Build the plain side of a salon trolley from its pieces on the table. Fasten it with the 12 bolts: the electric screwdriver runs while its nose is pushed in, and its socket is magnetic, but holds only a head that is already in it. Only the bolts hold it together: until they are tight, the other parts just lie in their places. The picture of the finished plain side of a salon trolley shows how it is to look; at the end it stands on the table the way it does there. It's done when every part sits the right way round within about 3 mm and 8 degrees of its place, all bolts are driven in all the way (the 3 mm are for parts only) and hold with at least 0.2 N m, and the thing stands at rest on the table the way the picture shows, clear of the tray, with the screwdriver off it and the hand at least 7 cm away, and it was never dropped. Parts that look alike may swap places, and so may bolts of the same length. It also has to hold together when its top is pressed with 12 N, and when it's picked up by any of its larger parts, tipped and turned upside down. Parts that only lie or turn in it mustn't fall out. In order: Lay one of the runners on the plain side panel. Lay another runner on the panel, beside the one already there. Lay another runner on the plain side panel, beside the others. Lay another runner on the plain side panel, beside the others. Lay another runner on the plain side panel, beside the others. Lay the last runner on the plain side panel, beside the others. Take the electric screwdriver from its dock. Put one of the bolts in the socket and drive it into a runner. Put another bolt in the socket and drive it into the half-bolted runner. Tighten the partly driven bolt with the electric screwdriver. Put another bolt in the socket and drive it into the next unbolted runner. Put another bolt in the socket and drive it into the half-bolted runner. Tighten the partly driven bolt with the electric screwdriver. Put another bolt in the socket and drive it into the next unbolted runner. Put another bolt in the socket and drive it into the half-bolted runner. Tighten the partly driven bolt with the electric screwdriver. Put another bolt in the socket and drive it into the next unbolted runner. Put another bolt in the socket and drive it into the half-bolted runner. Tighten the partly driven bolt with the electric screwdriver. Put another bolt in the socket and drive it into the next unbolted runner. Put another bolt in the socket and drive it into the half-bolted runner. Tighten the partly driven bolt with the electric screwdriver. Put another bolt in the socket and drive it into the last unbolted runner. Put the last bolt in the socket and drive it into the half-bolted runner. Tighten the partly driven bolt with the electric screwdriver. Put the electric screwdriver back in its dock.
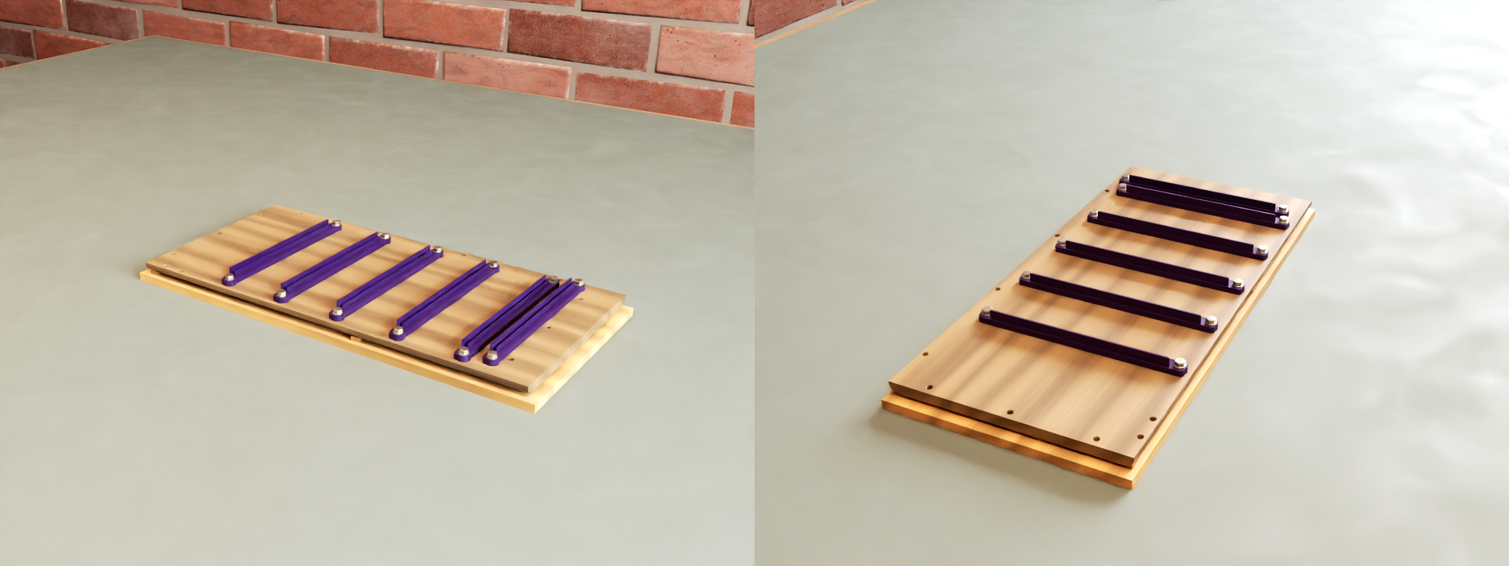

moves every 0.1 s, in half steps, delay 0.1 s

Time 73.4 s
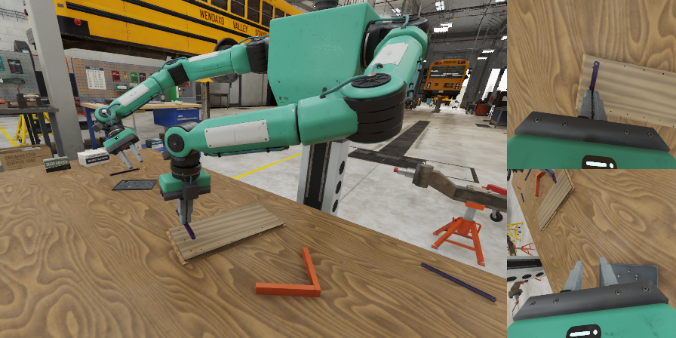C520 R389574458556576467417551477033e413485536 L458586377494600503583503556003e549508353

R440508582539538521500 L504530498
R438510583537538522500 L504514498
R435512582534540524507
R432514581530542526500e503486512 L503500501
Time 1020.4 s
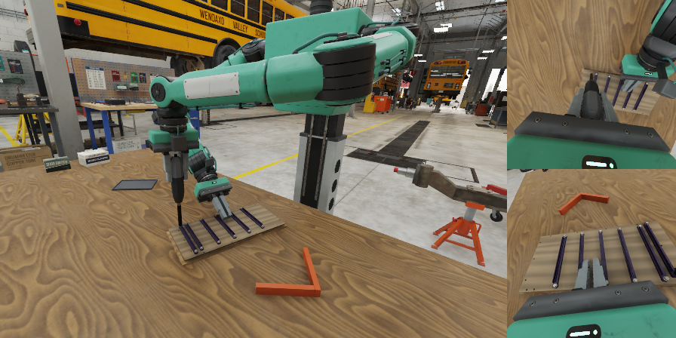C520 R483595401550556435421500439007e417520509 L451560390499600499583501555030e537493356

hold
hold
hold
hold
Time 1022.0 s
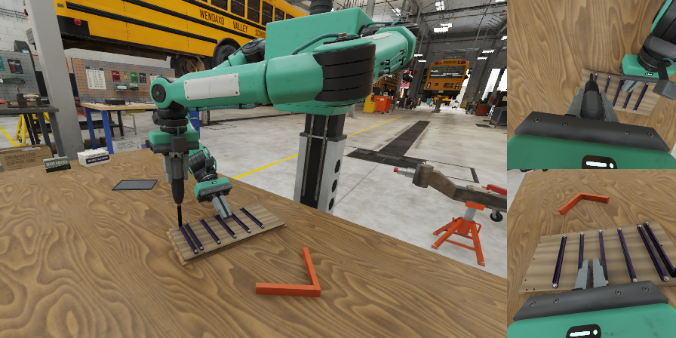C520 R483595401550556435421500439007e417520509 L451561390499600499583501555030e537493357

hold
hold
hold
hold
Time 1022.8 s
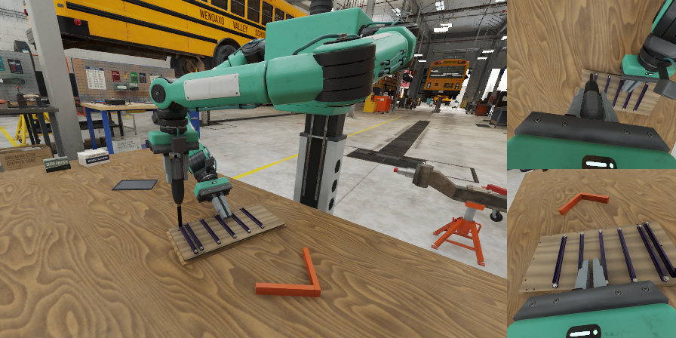C520 R483595401550556435421500439007e417520509 L451561390499600500583501555030e537493357

L503508501
hold
hold
hold
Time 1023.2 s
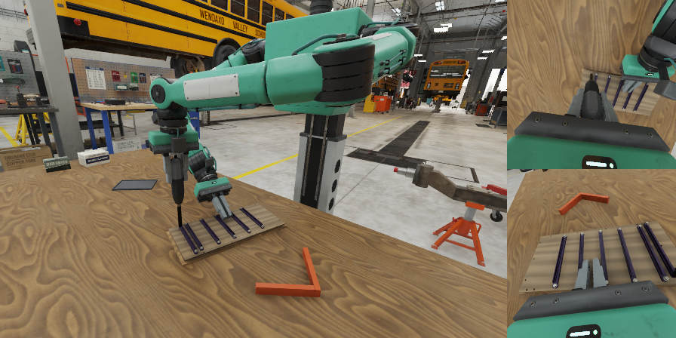C520 R483595401550556435421500439007e417520509 L450561390500600499583501555030e537493357

hold
hold
hold
hold
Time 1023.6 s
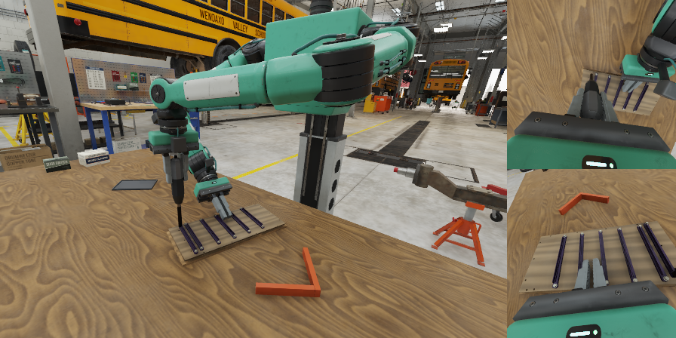C520 R483595401550556435421500439007e417520509 L450561390500600499583501555030e537493357

hold
hold
hold
hold
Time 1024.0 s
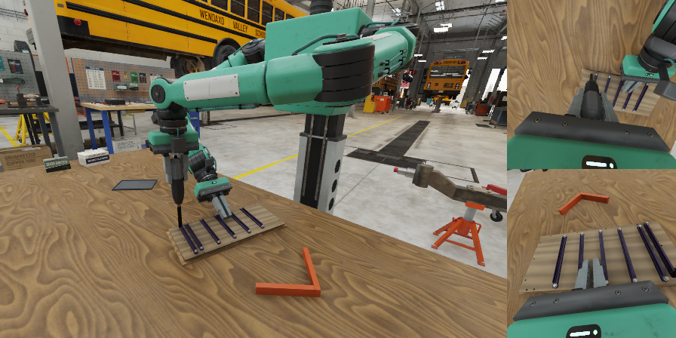C520 R483595401550556435421500439007e417520509 L450561390500600499583501556030e537493357

hold
hold
L504498500
L504484500
L507468497
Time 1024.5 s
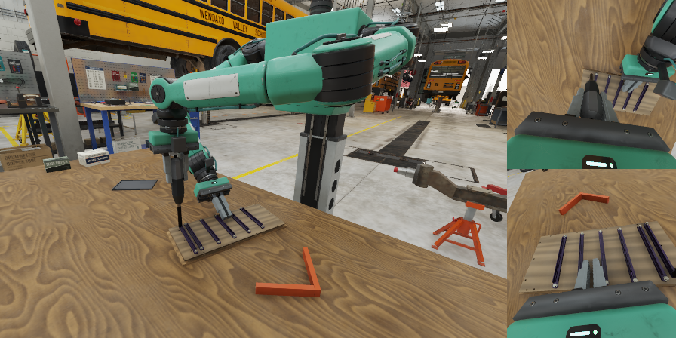C520 R483595401550556435421500439007e417520509 L451561390499600499583501555030e537493357

L511450490
L522456472
L536478445
L546494429
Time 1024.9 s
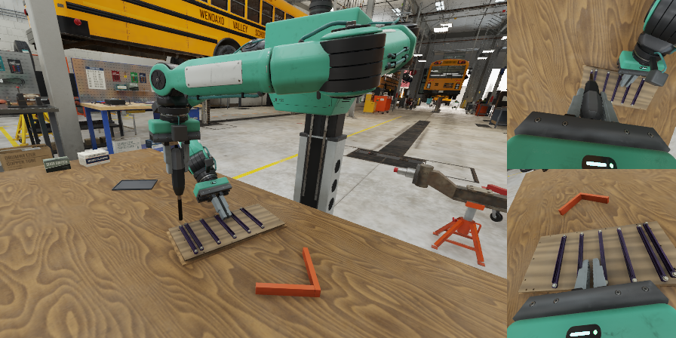C520 R483595402551556435421500439007e417520510 L454553385499600500583501555030e543489351

L548500428
L546500434499500498500
L543498437
L534498450
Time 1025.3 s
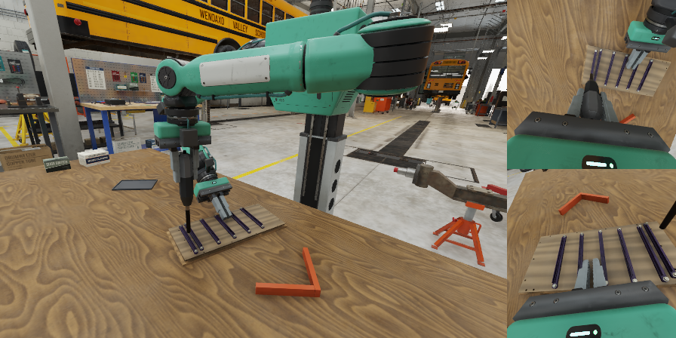C520 R483595401550556435421500439007e417520510 L462553371500600500583500555030e551488345

L525498468
L513498485
L506498495
hold
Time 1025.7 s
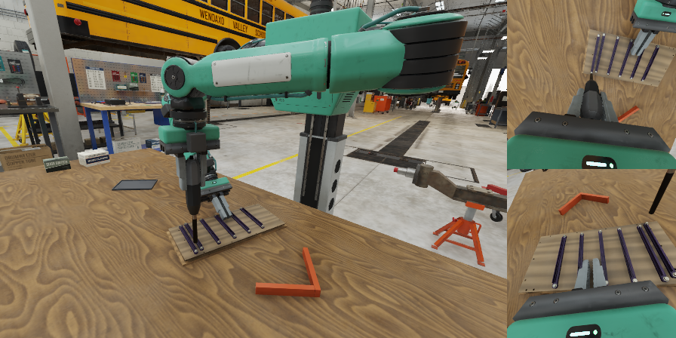C520 R483595401550556435421500439007e417520510 L468553364500600500583500555030e558488342

hold
hold
hold
hold
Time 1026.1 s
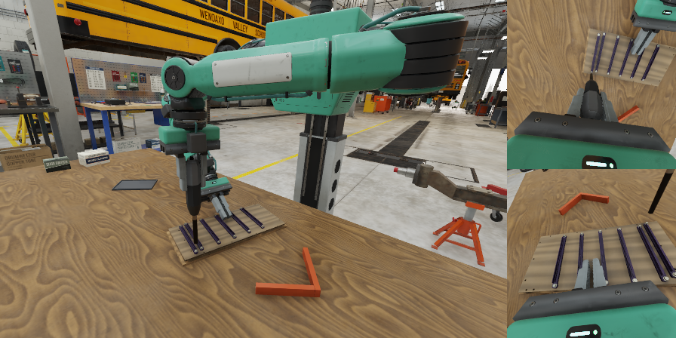C520 R483595401550556435421500439007e417520510 L468554363500600499583500555030e558488342

hold
hold
hold
hold
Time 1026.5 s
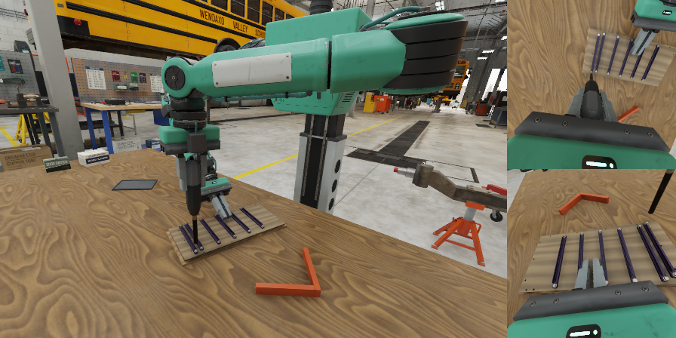C520 R483595401550556435421500439007e417520510 L468554363500600499583500555030e558488342

hold
hold
hold
hold
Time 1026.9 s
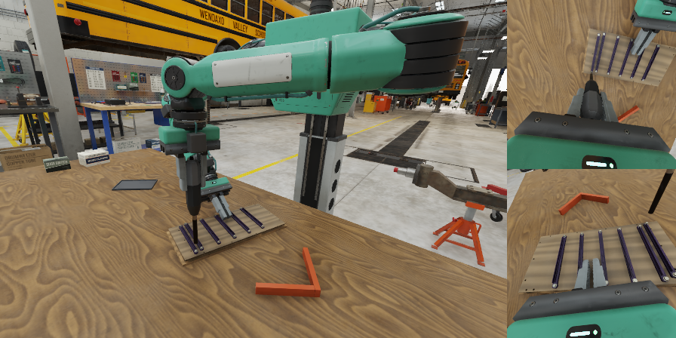C520 R483595401550556435421500439007e417520510 L468554363500600499583500555030e558488342

hold
hold
hold
hold
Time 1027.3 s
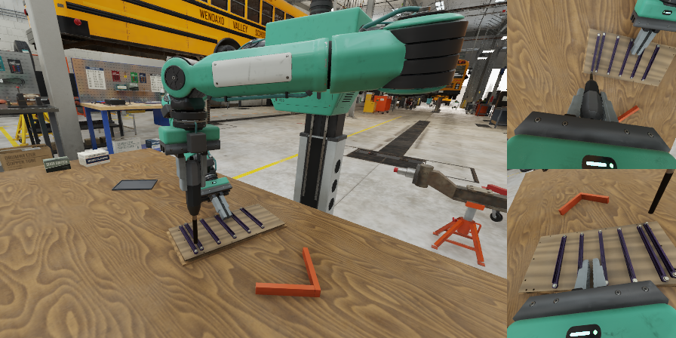C520 R483595401550556435421500439007e417520510 L468554363500600499583500555030e558488342

hold
hold
hold
L501502502
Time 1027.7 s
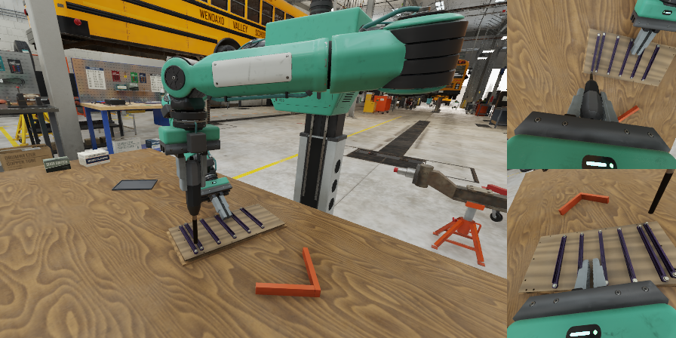C520 R483595401550556435421500439007e417520510 L468554363500600499583500555030e558488342

L499514503
L500520504
L502520504
L504514503
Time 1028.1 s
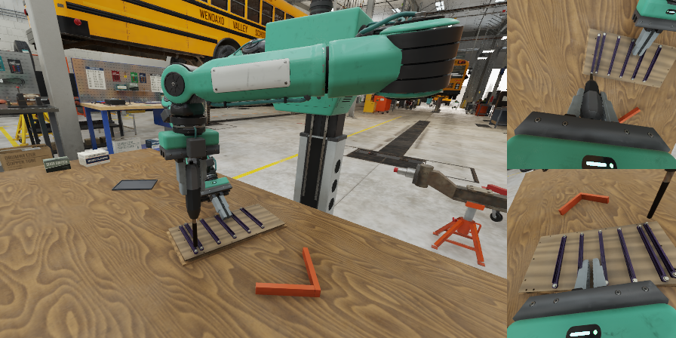C520 R483595401550556435421500439007e417520510 L467557364500600499583500555030e557490343

L503508501
L503502501
hold
hold
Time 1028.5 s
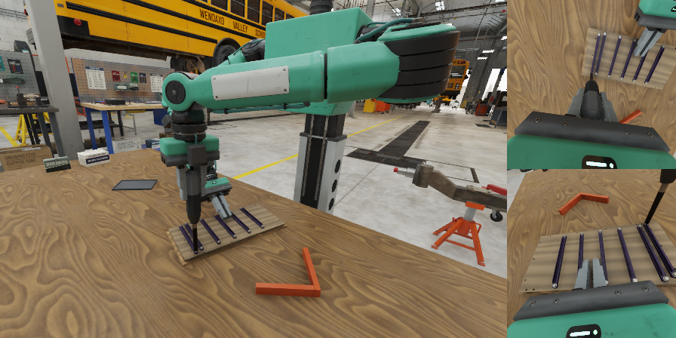C520 R483595401550556435421500439007e417520510 L467560364500600499583500555030e557491343

hold
hold
hold
hold
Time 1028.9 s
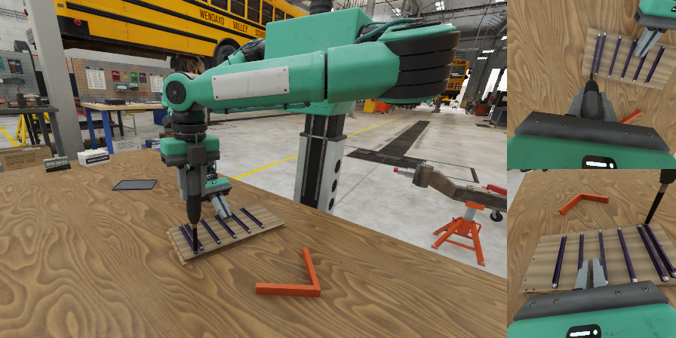C520 R483595401550556435421500439007e417520510 L467560364500600499583500555030e557491343

hold
hold
hold
hold
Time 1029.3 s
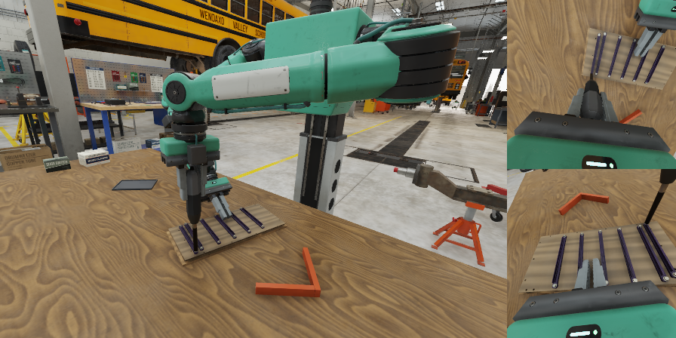C520 R483595401550556435421500439007e417520510 L467560364500600499583500555030e557491343

hold
hold
hold
L503500501
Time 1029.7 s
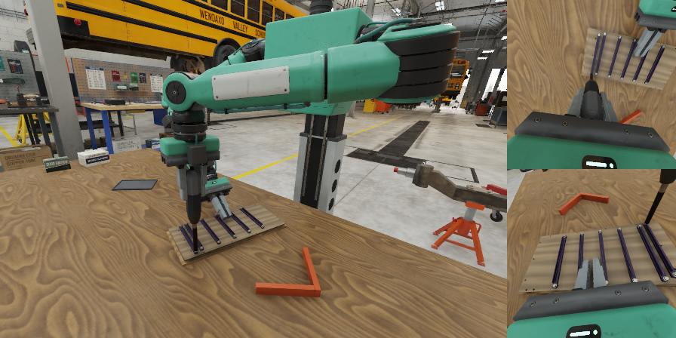C520 R483595401550556435421500439007e417520510 L467560364500600499583500555030e557491343

R503506501 L504504500
L504506500
L503510501
L503512501
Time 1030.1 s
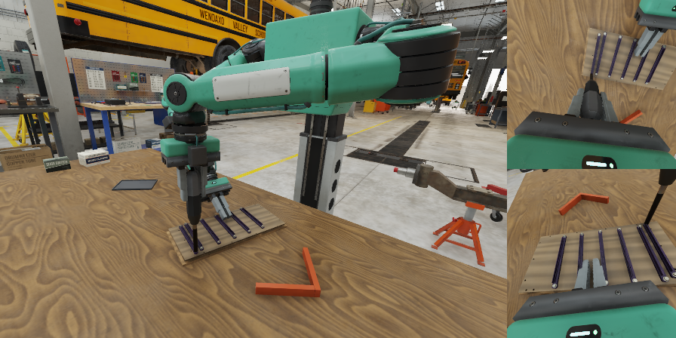C520 R483595401550556435421500439007e417520509 L468560364499600499583501555030e557491343

hold
L503508501
hold
L504508500
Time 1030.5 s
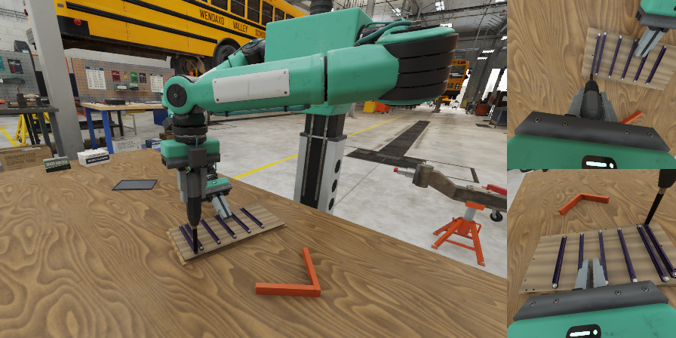C520 R483595401550556435421500439007e417520509 L467561364500600499583501555030e557492343

hold
L504508500
hold
hold
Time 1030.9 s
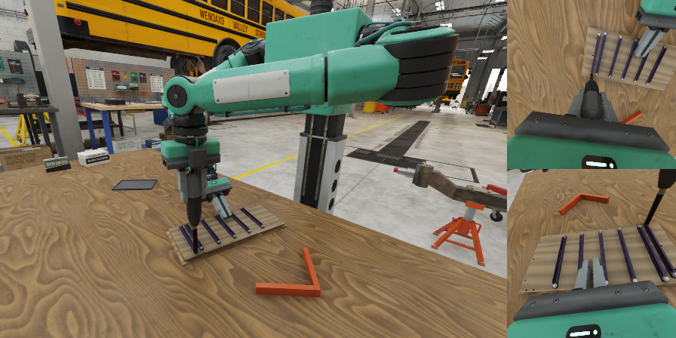C520 R483595401550556434421500439007e417520509 L468561364500600499583501555030e557492343

L503508501
hold
L503508501
hold
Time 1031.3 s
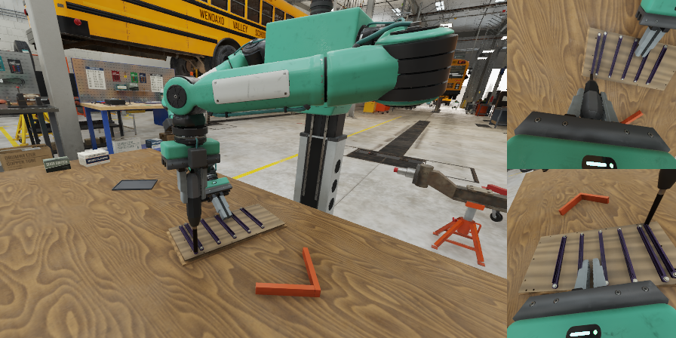C520 R483595401550556435421500439007e417520509 L467561364500600499583501555030e557492343

hold
hold
hold
hold
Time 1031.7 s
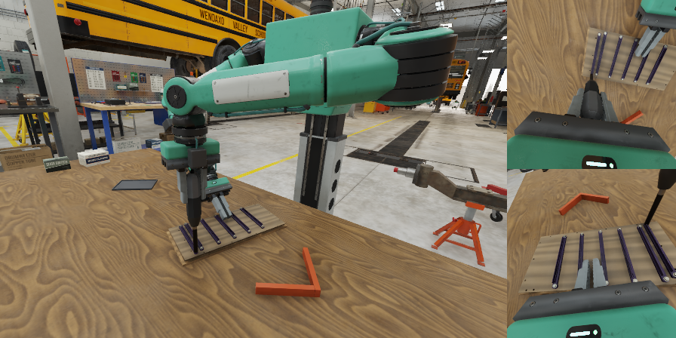C520 R483595401550556435421500439007e417520509 L467561364500600499583501555030e557492343

hold
hold
hold
hold
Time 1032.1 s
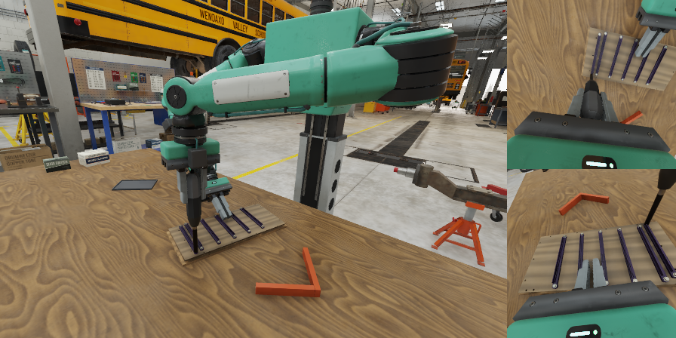C520 R483595401550556435421500439007e417520509 L467561364500600499583501556030e557492343

hold
hold
hold
hold
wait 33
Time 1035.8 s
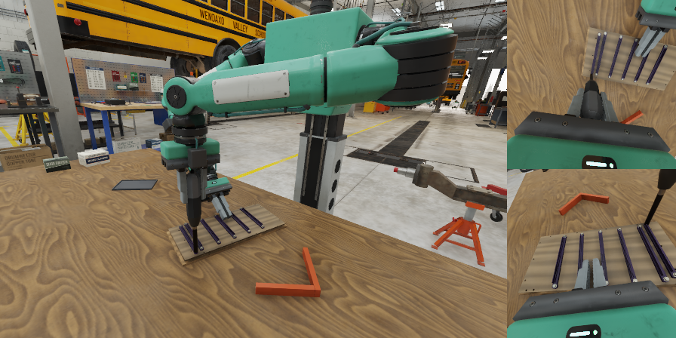C520 R483595401550556435421500439007e417520509 L467561364500600499583501555030e557492343

hold
hold
hold
hold
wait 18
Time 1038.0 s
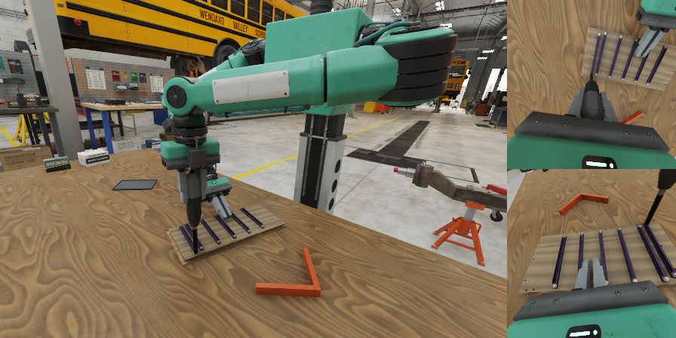C520 R483595401550556435421500439007e417520509 L467561364500600499583501555030e557492343

hold
hold
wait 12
L503500501
L503484501
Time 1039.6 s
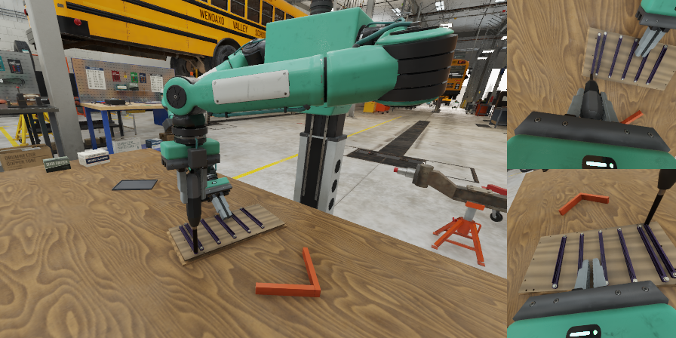C520 R483595401550556435421500439007e417520509 L467561364500600499583501555030e557492343

L504466500
R504506503 L503446501
L503430501
L501424502
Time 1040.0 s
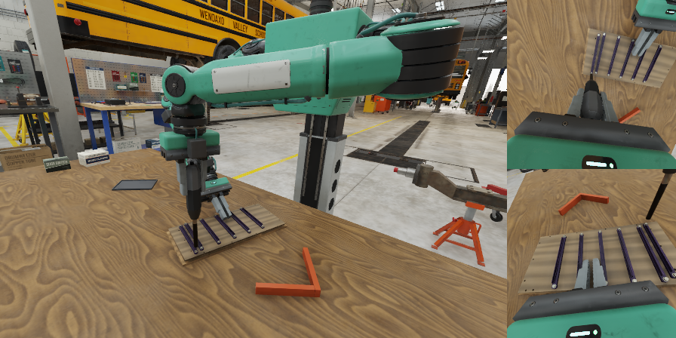C520 R483595401551556435421500439007e417520509 L468555364500600499583500555030e558489342

R500498504 L501422502
R497484508 L500424500
R493458512 L502436499
R487434519 L503454501
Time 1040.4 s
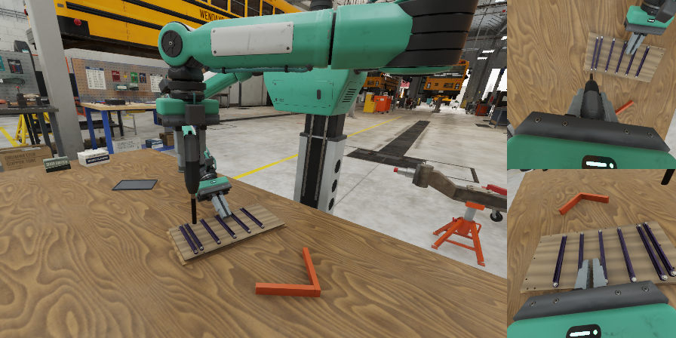C520 R482593402550557435421500439007e416518513 L467537364500600499583500555030e558479341

R482426527 L503472501
R476428534e476446538
R472432540500500500514 L503496501
R470436543
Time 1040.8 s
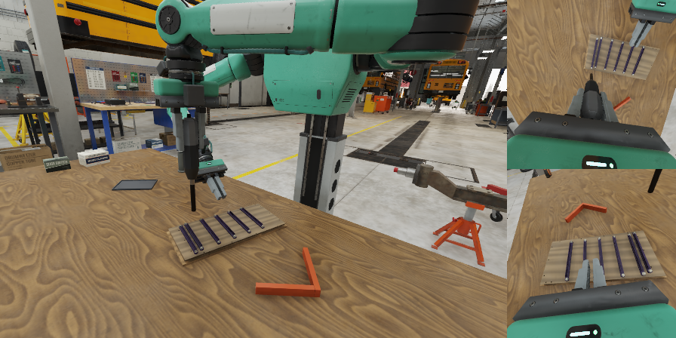C520 R477577409550557435421500439007e411507523 L467532364500600499583500556030e558477341

R471440545500500500524
R474442543
R482452535500498500516
R487468524
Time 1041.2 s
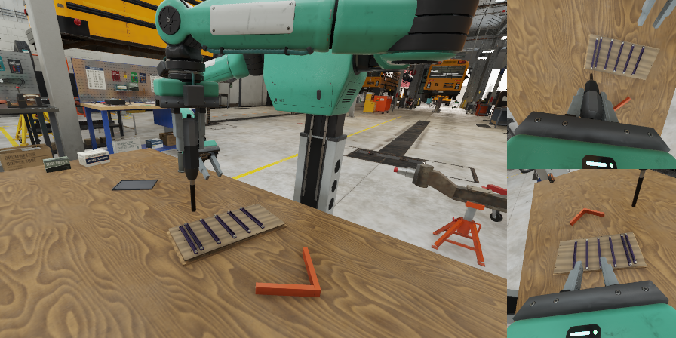C520 R470566417550557435420500439034e410499533 L467532364500600499583500556030e558477341

R494482512
R500492504
hold
hold
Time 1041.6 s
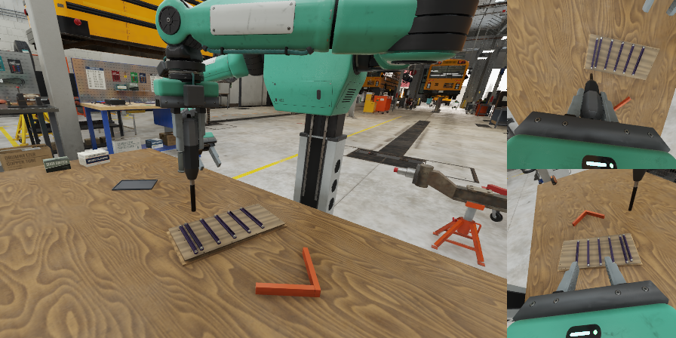C520 R468561421550557435421500439050e410496538 L467532364500600499583500556030e558477341

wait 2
B500499500
B499494500
B498486500
B497476500
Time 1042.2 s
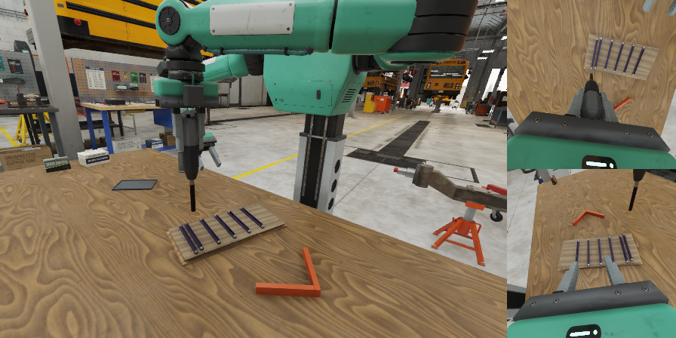C520 R467561421550557435421500439050e410496539 L467532364500600500583500555030e557477341

B496467500
B494459500
B493452500
B493447500
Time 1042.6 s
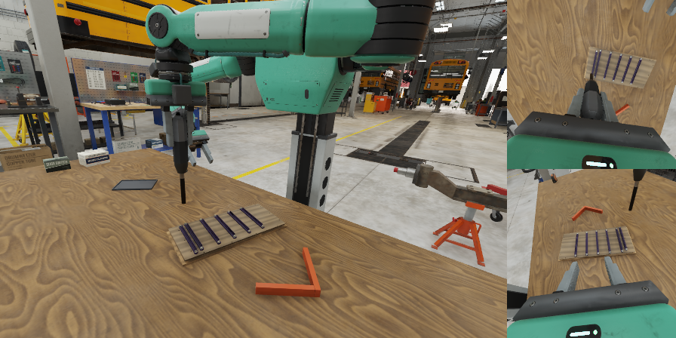C520 R456561434550557435421500439050e396496553 L456532377500600500583500555030e544477356

B492442500
B491437500
B491434500
B491433500
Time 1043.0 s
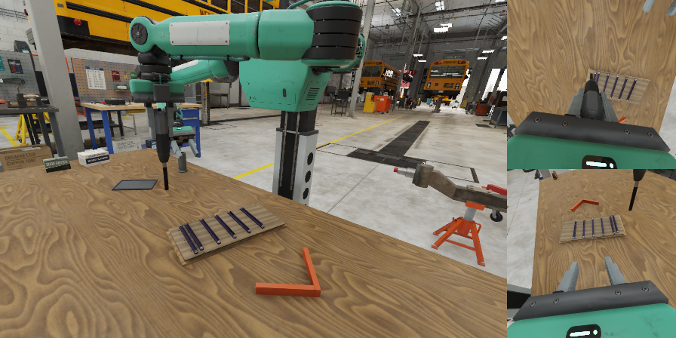C520 R441561451550557435421500439050e383496568 L440532394500600500583500556030e530477371

B490432500
B490434500
B491436500
B492440500
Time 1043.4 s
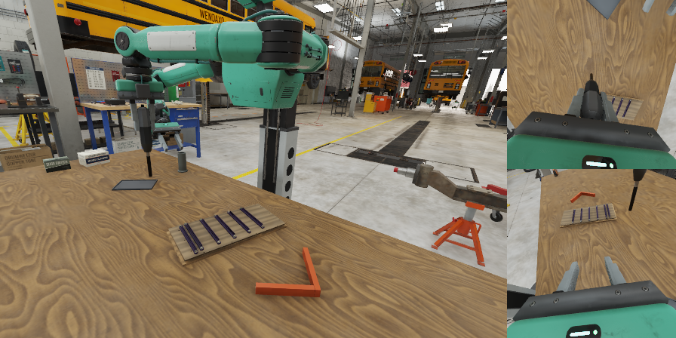C520 R418561476550557435421500439050e358496596 L417532419500600499583500556030e505477399

B492444500
B493450500
B494457500
B495464499
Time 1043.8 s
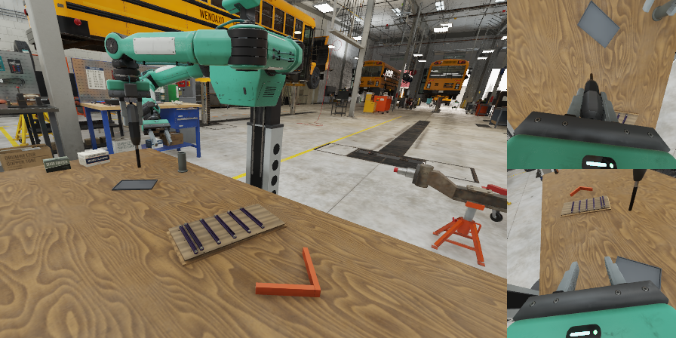C520 R403561492551557435421500439050e346496609 L403532435500600499583500556030e494477412

B496472500
B498482500
B499491500
hold
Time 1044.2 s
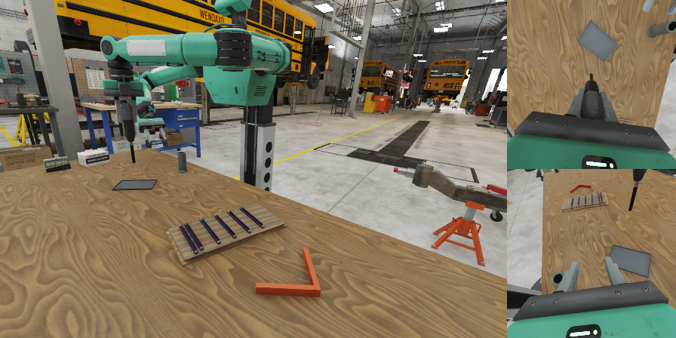C520 R394561502551557435421500439050e337496619 L394532445500600499583500555030e485477422

hold
hold
hold
hold
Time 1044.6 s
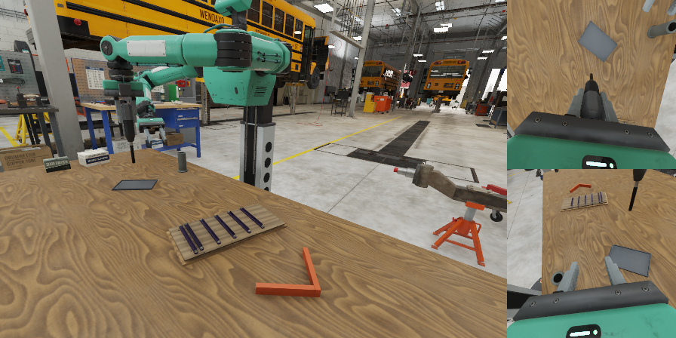C520 R395561502550557435421500439050e337496619 L394532445500600500583500556030e484477422

hold
hold
hold
hold
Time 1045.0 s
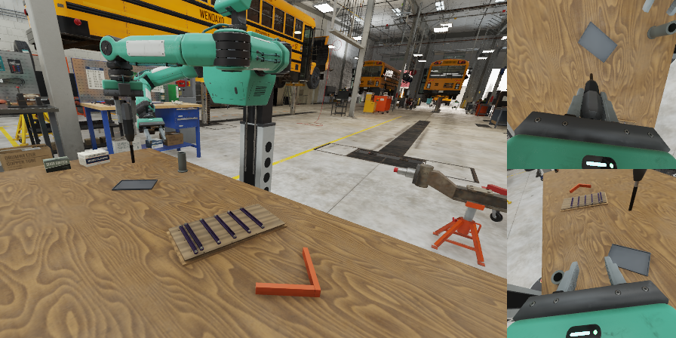C520 R394561502550557435421500439050e337496619 L394532445500600499583500555030e484477422

hold
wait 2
L508496516500488500500
L514496538500472500500
L521496563500454500500
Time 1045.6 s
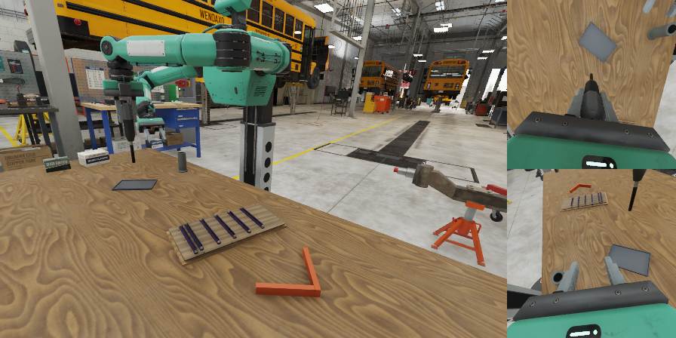C520 R394561502550557435421500439050e337496619 L394532446500600500581500559030e484477422

L527498585500438500500
L530496594500432500500
L532494595500430500500
L533494593500428500500
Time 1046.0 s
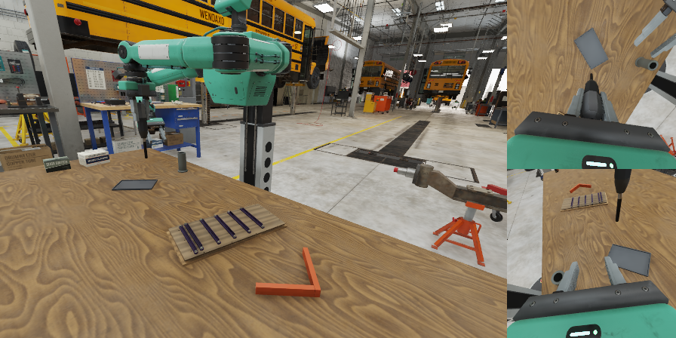C520 R394561502550557435421500439050e337496619 L400532466500600499543501590030e482480423

L532496591500428500500
L531496594500430500500
L531496596500430500500
L532496595500428500500
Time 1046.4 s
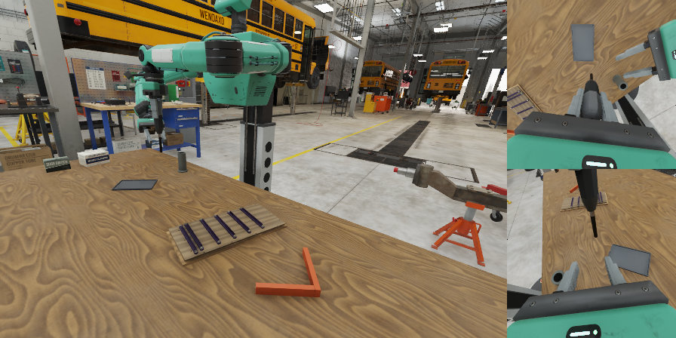C520 R394561502550557435421500439050e337496619 L406532484500600499497501600030e478481426

L533496593500428500500
L532496591500430500500
L532500589500430500500
L525522570501444502500
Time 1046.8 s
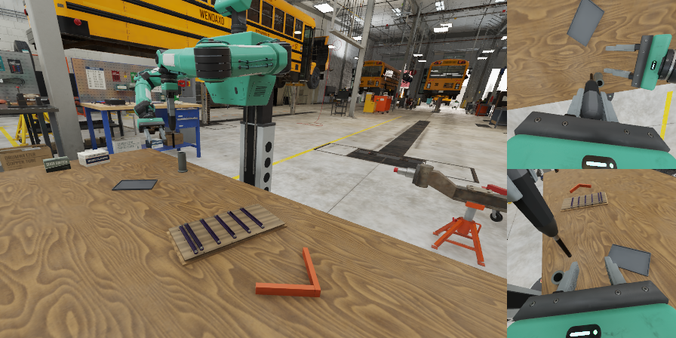C520 R394561502550557435421500439050e337496619 L412532505500600499446501584030e469485432

L515550546501464502500
L510566522502482499500
L505572506
L503572501
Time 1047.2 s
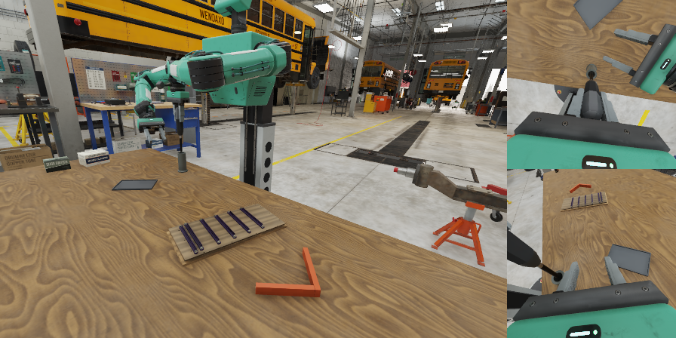C520 R394561502550557435421500439050e337496619 L415542516500600499423500564030e464493437

L504568500
L504554500
L504538500
L503520501
